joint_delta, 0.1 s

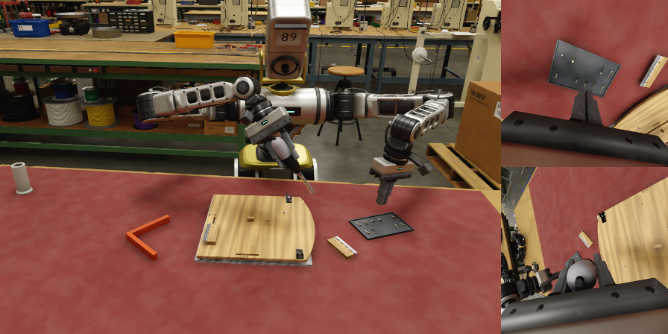R joints 105 37 -80 108 -90 68 -91, 472 -21 216, 43 49 -76, -8 -82 -57, 33. L joints 107 58 -101 103 -75 85 -110, 438 248 77, 0 -14 -99, 43 -89 13, 2. Torso joints 236. Base. Camera 1408 -137 628, -91 2 -42, 2 100 0

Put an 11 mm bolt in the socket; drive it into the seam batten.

R499501500501500500500491 L466502529496570415658498 B500500500
